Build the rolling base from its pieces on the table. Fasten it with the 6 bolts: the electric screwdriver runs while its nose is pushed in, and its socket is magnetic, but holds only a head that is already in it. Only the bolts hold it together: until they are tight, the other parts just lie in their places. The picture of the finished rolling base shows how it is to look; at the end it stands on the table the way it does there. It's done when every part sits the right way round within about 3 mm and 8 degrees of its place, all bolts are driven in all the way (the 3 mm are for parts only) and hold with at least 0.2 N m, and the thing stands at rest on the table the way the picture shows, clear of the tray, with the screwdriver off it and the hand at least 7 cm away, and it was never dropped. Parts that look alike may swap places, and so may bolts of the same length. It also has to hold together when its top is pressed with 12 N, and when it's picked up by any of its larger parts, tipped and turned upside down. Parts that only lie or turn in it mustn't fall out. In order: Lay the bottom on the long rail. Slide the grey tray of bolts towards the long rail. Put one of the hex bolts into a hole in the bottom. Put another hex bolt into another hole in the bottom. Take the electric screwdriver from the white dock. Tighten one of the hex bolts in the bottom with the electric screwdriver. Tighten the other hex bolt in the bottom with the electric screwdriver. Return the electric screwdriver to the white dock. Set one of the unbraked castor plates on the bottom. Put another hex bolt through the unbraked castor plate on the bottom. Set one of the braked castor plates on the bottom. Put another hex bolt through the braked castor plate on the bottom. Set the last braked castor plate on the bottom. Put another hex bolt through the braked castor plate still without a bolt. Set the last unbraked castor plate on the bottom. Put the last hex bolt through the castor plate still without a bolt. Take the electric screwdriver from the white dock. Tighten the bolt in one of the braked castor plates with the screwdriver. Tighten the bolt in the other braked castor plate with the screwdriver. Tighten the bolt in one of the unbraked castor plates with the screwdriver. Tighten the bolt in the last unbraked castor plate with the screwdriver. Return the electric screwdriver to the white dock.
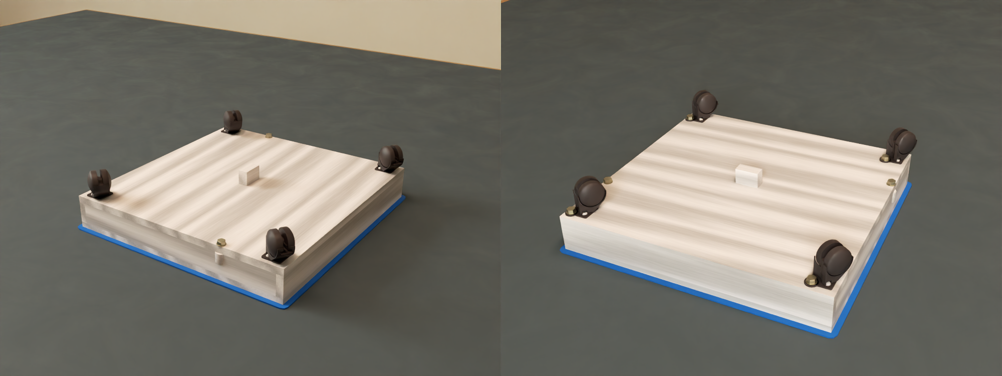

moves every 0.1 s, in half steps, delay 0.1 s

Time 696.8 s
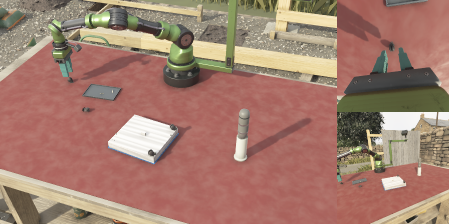C536 R381765688506600498480499402033e448687663

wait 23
R500502500500500500494
R502516502
R504530501502502498500
R504532501501502496504
R504526501500502498500
R502522500e495516495
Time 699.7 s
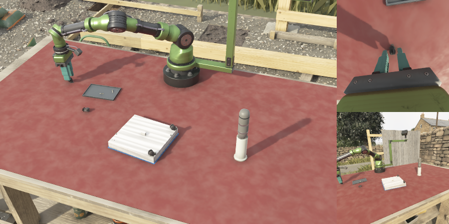C536 R382771688508600498479500402027e447689662

R502518500
R502510500500500498500
hold
hold
R500500500500500500473
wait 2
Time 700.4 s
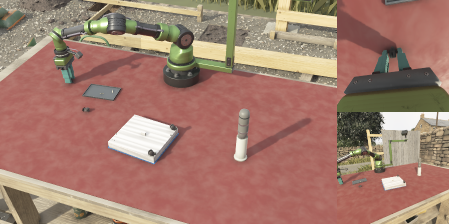C536 R382774688509600498478500402027e446692662

hold
hold
hold
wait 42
R500496500
R500490500
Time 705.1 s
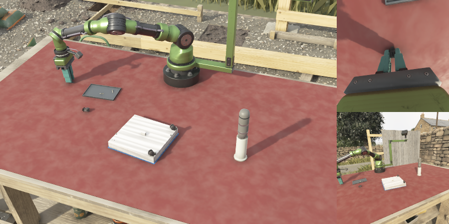C536 R382774688509600498478500402016e446692662

R501478494
R506462477500494500500
R511454453500488500500
R518466425502486500500
R525478408502486500500
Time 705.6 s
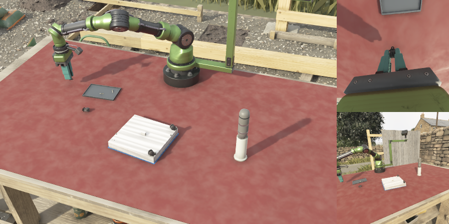C536 R384765681508600498484500401016e449687659

R530486403500486500500
R532490402500486500500e542490453
R534492402500486500500
R537494403500486498500
R537494405500486498500
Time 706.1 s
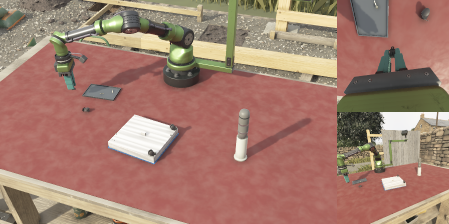C536 R393762653508600500498500400016e461683647

R539496407500486500500
R541496407500486500500
R544494408500486500500e542504465
R546494410500486500500
R550496411500486500500
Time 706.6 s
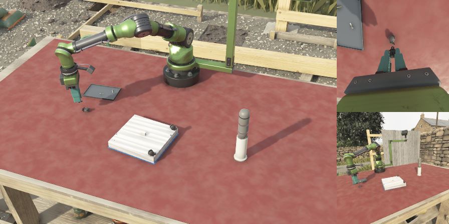C536 R404760627508600502511501401016e472682637

R550498409500486500500
R550498409500486500500
R553498413500486500500
R555496414500486500500
R557496416500486500500
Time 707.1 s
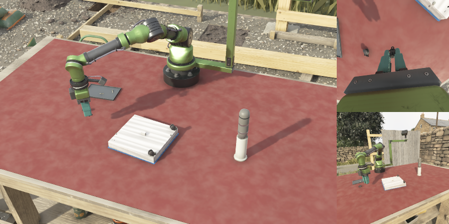C536 R418759602508600503525501403016e482684630

R560498417500486500500
R562500419500486500500e530522478
R563504423500486500500
R562512429500484500500
R554518443500486500500
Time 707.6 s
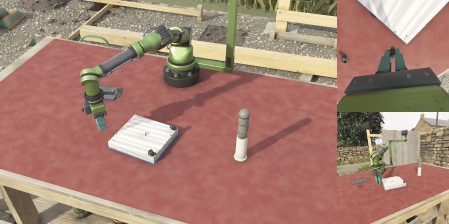C536 R435760580507600505538502407016e491689625

R534524465500490500500
R517524483
R505514495500498500500
hold
hold
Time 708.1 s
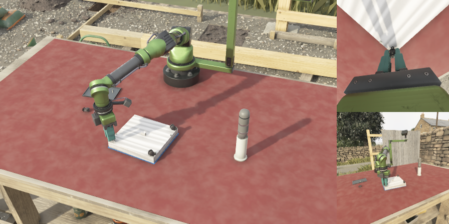C536 R442764573506600506544502410016e493693622

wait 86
R500502500
R502506500498498498500
R502508502
R500506502
R500504500
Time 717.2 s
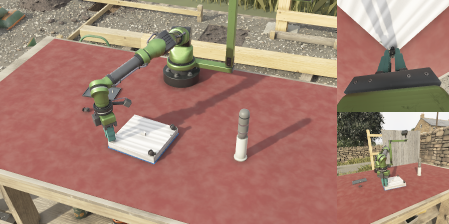C536 R442765573507600505545501411016e493693622

R500504500
R500504498
R500504500
R500502500
hold
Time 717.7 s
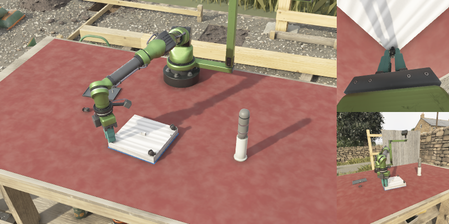C536 R442767573507600505545501411016e493693622

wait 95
R500500500500500500515
R500500500500500500508
hold
hold
hold
hold
hold
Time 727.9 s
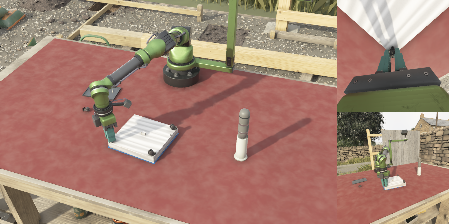C536 R442767573507600505545501411016e493693622

hold
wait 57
R500496500
R500488500500500500504
R498472500502502500500
R496456503502506498500
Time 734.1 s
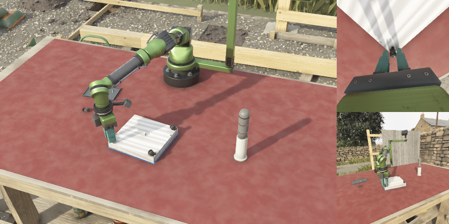C536 R442765573507600505545501411024e493693622

R495456525504522487500
R491466561509544474500
R489480581509552470500e471478520
R488492588505550471500
R489500592503548471500
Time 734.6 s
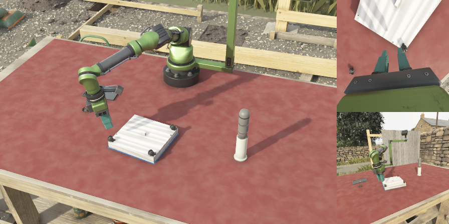C536 R440756584524597505518501402028e488687626

R489504592501546471500
R491506589499544474500
R491506589497542474500
R490506587494542477500e469484528
R490508587492542477500
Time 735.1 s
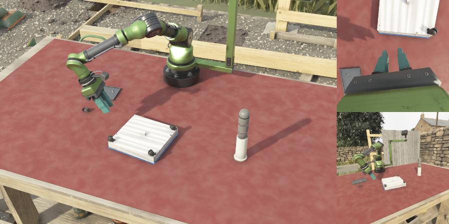C536 R437757610548587488475500403028e480680634

R490510587492540477500
R490508587490540478500
R489508590488540480500
R490506587486540482500
R492506585483542483500e451502550
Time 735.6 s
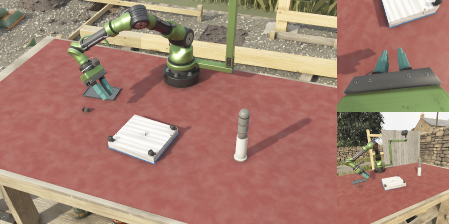C536 R434759634554573458439500421028e468676645

R492508587481542483500
R492510587481542485500
R492512585479544486500
R493516579477546486500
R495520572473548489500
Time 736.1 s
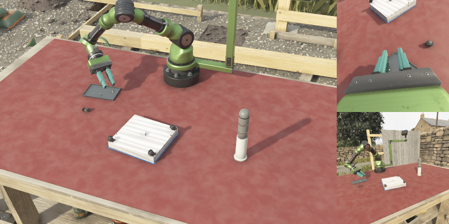C536 R432762658539554426412499453028e454678663

R499522547478540494500
R501522518485528497500
R502516502491516498500
hold
R500502500
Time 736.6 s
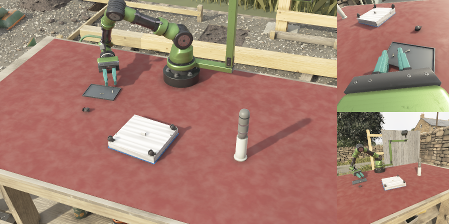C536 R432767669515537408401499484028e444684679

hold
hold
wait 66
R501504496500500500485
R504512489
R507518484
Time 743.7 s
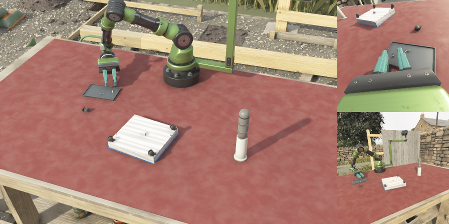C536 R432768668515537408401499484028e444684678

R505518485
R504514487
R504512491
R503508493e498510488
hold
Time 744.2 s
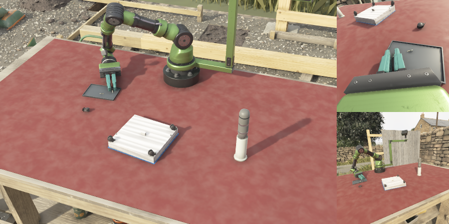C536 R434772665515537408401499484013e443687675

R502502500500498500500
R500502500
R500502500500500500487
hold
hold
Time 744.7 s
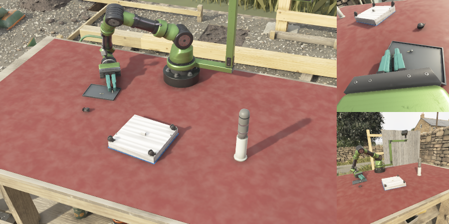C536 R434772664515537408401500484013e443688675

hold
hold
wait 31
R500496500
R500486498502498502500
R502470487511488504500
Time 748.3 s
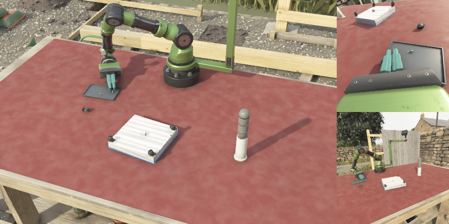C536 R434771664515537408401500483006e443687675

R505456471519474504500
R508460448528464509500
R511474431533458514500
R513484420532456516500
R514490416530458517500e581490413
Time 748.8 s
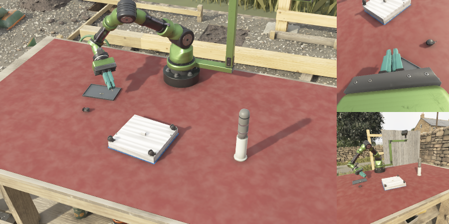C536 R436762651536559428411499455006e458677658

R514494416526460519500
R514496416525460522500
R516496415523460524500
R516496415521460526500e579512446
R514496414519460527500
